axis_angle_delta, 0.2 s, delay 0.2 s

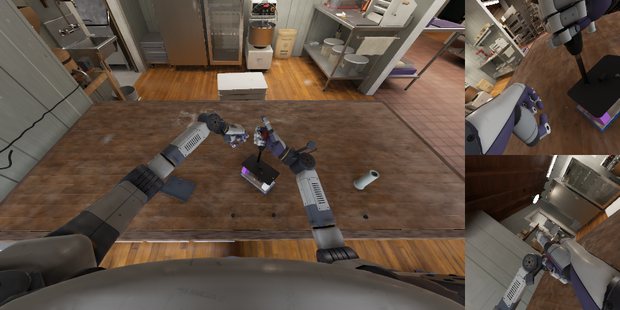R 536 -68 287, -11 97 20, 98 8 17, 0, tips 68 94 80, 22 42 76, 5 33 62, -11 31 59, -28 41 70. L 642 -36 123, 0 -15 -99, -51 85 -13, 2, tips 17 -34 106, 18 -60 108, 7 -43 74, -10 -40 66, -21 -39 59. Base. Head 0 52. Camera 124 0 699, 61 0 -79, 0 -100 0

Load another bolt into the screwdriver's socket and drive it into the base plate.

right position: 0.0 0.1 -0.4; rotation: 0.67 0.74 0.09 0.3; thumb: -0.3 0.2 0.0; index: 0.0 0.0 -0.3; middle: 0.0 0.2 -0.3; ring: 0.0 0.1 -0.2; little: 0.0 0.0 -0.2
left position: 0.1 0.0 -0.1; rotation: -0.96 -0.27 0.09 0.1; gripper: 0.2; thumb: 0.0 0.0 0.1; index: 0.0 0.0 -0.1; middle: 0.0 0.0 0.0; ring: 0.0 0.0 0.0; little: 0.0 0.0 0.0
base: 0.0 0.0 0.0
head: -0.1 -0.1
